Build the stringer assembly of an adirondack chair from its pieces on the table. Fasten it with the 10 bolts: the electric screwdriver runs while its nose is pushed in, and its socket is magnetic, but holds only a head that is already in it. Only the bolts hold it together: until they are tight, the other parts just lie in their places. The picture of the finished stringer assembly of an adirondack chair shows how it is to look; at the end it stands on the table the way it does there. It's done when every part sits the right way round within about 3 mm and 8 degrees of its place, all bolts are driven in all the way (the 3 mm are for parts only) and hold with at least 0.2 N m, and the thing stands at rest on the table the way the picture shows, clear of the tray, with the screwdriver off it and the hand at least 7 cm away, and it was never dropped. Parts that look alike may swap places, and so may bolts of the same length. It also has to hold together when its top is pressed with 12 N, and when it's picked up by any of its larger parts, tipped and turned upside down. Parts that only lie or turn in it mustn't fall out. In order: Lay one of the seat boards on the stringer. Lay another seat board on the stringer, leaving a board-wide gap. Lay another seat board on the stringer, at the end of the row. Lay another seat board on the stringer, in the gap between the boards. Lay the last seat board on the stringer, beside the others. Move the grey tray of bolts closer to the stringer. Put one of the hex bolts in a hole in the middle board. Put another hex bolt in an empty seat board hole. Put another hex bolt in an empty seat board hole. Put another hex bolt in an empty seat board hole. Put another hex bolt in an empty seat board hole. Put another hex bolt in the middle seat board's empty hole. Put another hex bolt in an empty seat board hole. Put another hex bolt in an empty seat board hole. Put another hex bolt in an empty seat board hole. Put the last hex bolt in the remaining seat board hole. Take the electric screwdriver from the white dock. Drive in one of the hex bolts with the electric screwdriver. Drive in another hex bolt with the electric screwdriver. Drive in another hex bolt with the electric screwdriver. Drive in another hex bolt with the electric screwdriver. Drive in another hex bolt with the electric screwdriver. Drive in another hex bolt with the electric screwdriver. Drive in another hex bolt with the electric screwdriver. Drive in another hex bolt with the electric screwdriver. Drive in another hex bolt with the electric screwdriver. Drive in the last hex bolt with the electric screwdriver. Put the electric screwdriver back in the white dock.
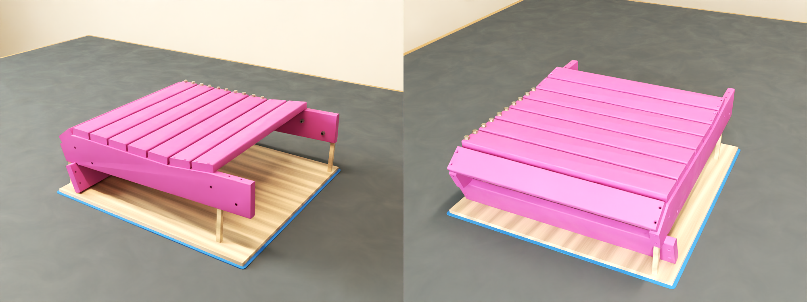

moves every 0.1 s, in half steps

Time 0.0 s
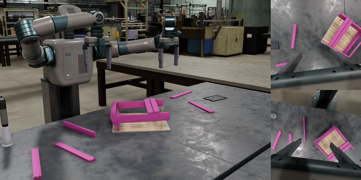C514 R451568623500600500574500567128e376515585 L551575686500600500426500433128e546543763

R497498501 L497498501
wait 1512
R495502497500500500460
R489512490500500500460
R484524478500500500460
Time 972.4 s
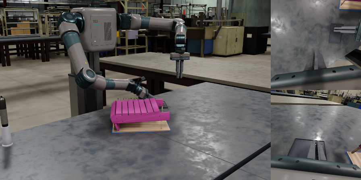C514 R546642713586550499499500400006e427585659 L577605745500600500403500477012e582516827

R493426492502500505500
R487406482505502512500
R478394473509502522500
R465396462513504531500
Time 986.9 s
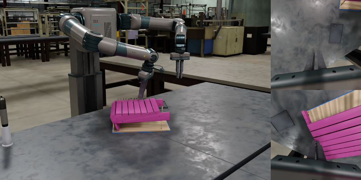C514 R507619669477596516457505410006e444531633 L577605745500600500403500477012e582516828

R498510499
R500510500
R497510501
R497508501
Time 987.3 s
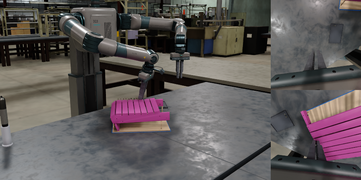C514 R507621669477596517457505410006e444532633 L577605745500600500403500477012e582516828

R496506500
hold
hold
hold
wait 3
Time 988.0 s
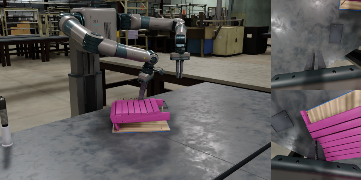C514 R507621669478596517457505410006e444533633 L577605745500600500403500477012e582516828

hold
hold
hold
hold
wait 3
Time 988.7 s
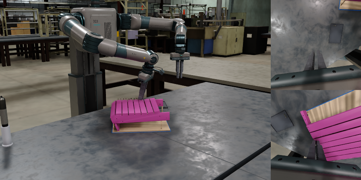C514 R507621669478596517457505410006e444533633 L577605745500600500403500477012e582516828

hold
hold
hold
hold
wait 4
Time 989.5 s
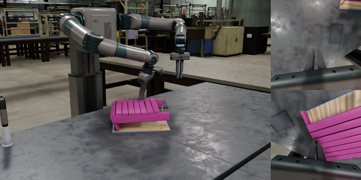C514 R507621669478596517457505410006e444533633 L577605745500600500403500477012e582516828

hold
hold
hold
hold
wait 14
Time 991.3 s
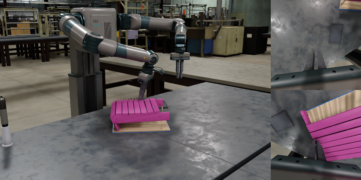C514 R507621669478596517457505410006e444533633 L577605745500600500403500477012e582516828

hold
hold
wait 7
R497500501
hold
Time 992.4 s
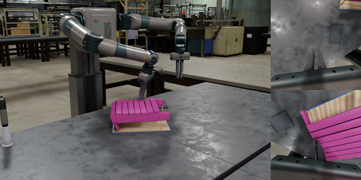C514 R507621669478596517457505410006e444533633 L577605745500600500403500477012e582516828

R499500502
hold
R502498501
hold
hold
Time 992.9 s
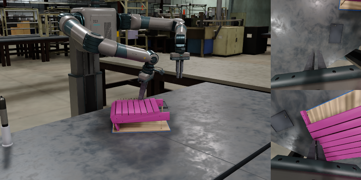C514 R507621669477596516456505410006e444533634 L577605745500600500403500477012e582516828

hold
hold
hold
hold
hold
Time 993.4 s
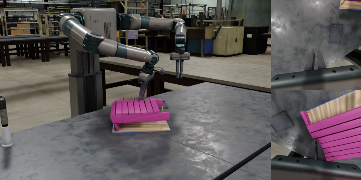C514 R507621669477596516457505410006e444533634 L577605745500600500403500477012e582516828

hold
hold
hold
hold
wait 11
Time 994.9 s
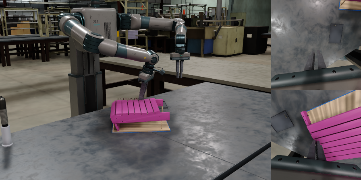C514 R508621669477596516457505410006e444533634 L577605745500600500403500477012e582516828

hold
hold
hold
hold
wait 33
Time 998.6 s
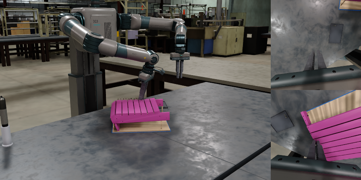C514 R508621669477596516457505410006e444533634 L577605745500600500403500477012e582516828

hold
hold
hold
hold
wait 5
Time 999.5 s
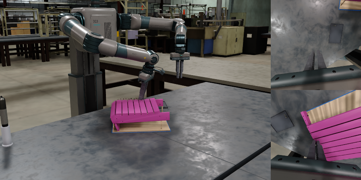C514 R508621669477596516457505410006e444533634 L577605745500600500403500477012e582516828

hold
hold
hold
hold
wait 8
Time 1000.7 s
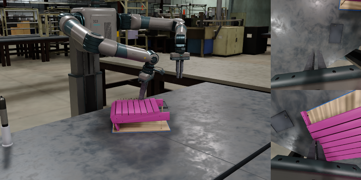C514 R508621669477596516457505410006e444533634 L577605745500600500403500477012e582516828

hold
hold
hold
hold
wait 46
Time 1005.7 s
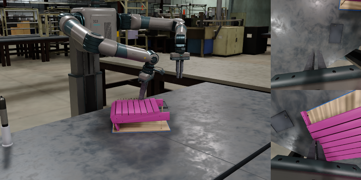C514 R508621669477596516457505410006e444533634 L577605745500600500403500477012e582516828

hold
hold
hold
hold
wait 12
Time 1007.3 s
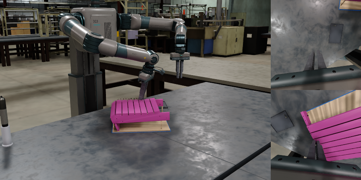C514 R508621669477596516457505410006e444533634 L577605745500600500403500477012e582516828

hold
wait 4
R497498501500500500514
R497498501500500500506
hold
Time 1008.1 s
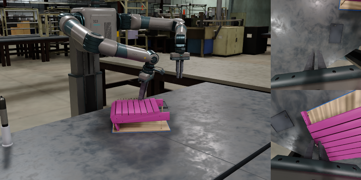C514 R508621669477596516457505410011e444533634 L577605745500600500403500477012e582516828

hold
hold
hold
R497494501
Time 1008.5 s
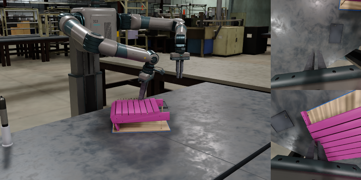C514 R508621669477596517457505410012e444533634 L577605745500600500403500477012e582516828

R497482501
R501468503499500497500
R507452508500498491500
R514446516500496482500
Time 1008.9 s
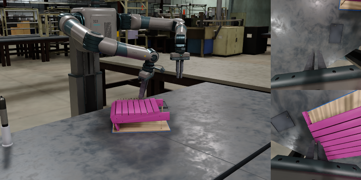C514 R508618669478596516457505410012e444531633 L577605745500600500403500477012e582516828

R525448526498494472500
R534456535497492462500
R543466544496490455500e477486484
R545474548495488453504
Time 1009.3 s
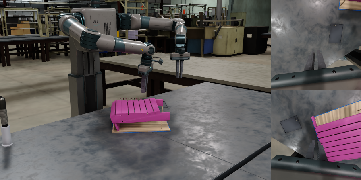C514 R513611674494599514462511408012e440528630 L577605745500600500403500477012e582516828

R547482549494488450500
R547490549492488449497
R547496549490490448500
R547500549490490450500
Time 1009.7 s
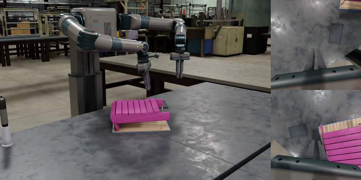C514 R520609681519598510471516406013e437529628 L577605745500600500403500477012e582516828

R547504549488490449500
R548506551488488449500
R548510551488488449500
R551514550485490450500
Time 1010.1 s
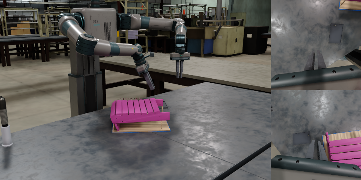C514 R528610688544590506481516403013e435536630 L577605745500600500403500477012e582516828

R553522549485490450500
R554532548483492449500
R550542548483492449500
R546552546481494450500
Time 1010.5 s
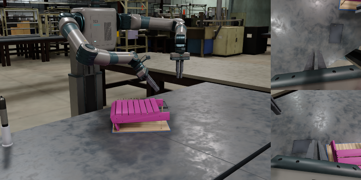C514 R537615695565576502489512401013e434550635 L577605745500600500403500477012e582516828

R545562545480494452500
R541572543481496454500
R535582538484496461500
R527588531487498469500
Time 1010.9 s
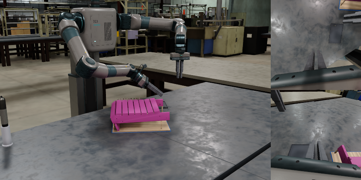C514 R544625702581558497493504400013e430569645 L577605745500600500403500477012e582516828

R515584523490498479500
R507574513493500487500
R502556505
R499540502
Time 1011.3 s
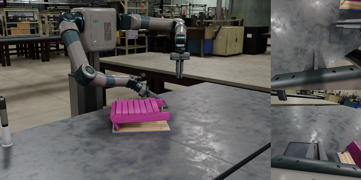C514 R546637705586551495494500400013e427580653 L577605745500600500403500477012e582516827

hold
hold
hold
hold
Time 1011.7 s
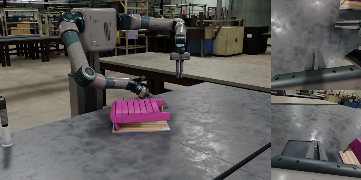C514 R546640705586550495494500400013e426582655 L577605745500600500403500477012e582516827

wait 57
R498502499
R498508499
R497512501500500500497
R499514502500500500507
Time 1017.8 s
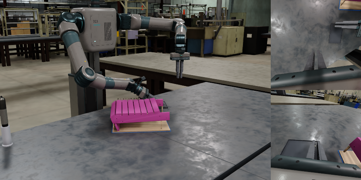C514 R546641705586550495494500400010e426582655 L577605745500600500403500477012e582516827

R498510504
R497506505
R495502509
R495500509
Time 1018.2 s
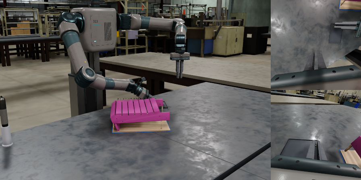C514 R546643706586550495494500400010e426583656 L577605745500600500403500477012e582516827

R495498509
R497498505
R497500501
R498502499
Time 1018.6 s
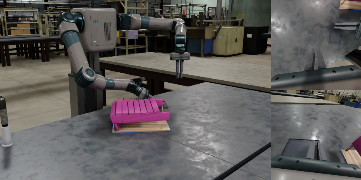C514 R546643706586551495494500400010e426584657 L577605745500600500403500477012e582516827

R499504497
hold
R498502499
hold
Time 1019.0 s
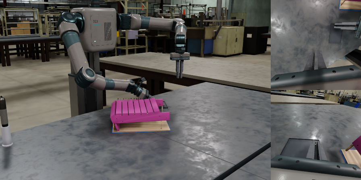C514 R546644706586551495494500400010e426584657 L577605745500600500403500477012e582516827

hold
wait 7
R497498501500500500490
hold
hold
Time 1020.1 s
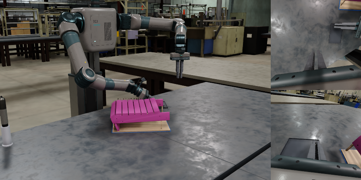C514 R546644706586550495494500400006e426584657 L577605745500600500403500477012e582516827

R500498500
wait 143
R497494501
R497482501
R497464501
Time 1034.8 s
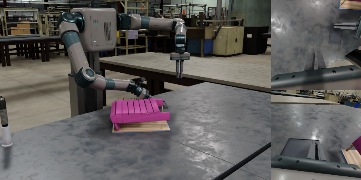C514 R546643706586550495494500400006e427584657 L577605745500600500403500477012e582516827

R496442498502500501500
R490420493504500506500
R481400484506500514500
R471390474511502523500
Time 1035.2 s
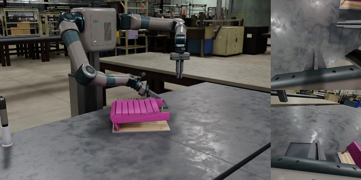C514 R546633705585553495494502400006e428578651 L577605745500600500403500477012e582516827

R463396466515502532500
R457408460518504540500
R455422457519504546500
R453434456520506548500
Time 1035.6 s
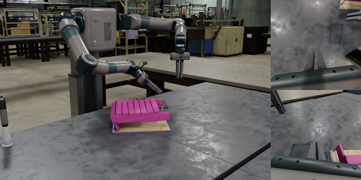C514 R540618699574567499491508401006e432560639 L577605745500600500403500477012e582516827

R451446455519506550500
R449456454519508550500
R450462452518508549500
R450470452517508551500
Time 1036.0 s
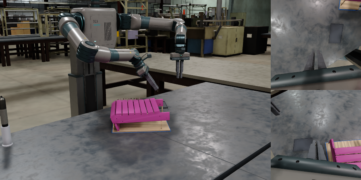C514 R533611692555584504485515402006e435542632 L577605745500600500403500477012e582516828

R452476453515510550500
R452482453515510550500
R452486453513512549500
R452490453513512549500
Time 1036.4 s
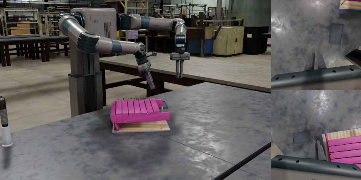C514 R526609685532594509475517405006e438530629 L577605745500600500403500477012e582516828

R452494453512512551500
R452498453510510550500
R452506453509510549500
R453512456507510548500
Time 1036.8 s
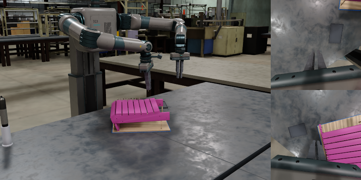C514 R519608678507599513466515407006e441526630 L577605745500600500403500477012e582516828

R456520458504510545500
R461526462504508540500
R466532469503506533500
R474536476501506525500
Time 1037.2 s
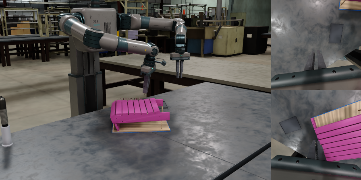C514 R514612672485598516459509409006e445527633 L577605745500600500403500477012e582516828

R480532486501504516500
R487526491
R491516495
hold
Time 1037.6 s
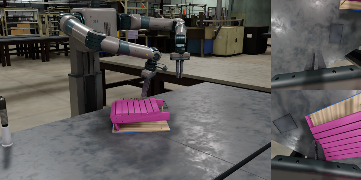C514 R511617670478596517456506410006e447530635 L577605745500600500403500477012e582516828

hold
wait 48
R496500498
R496502498
R496504496
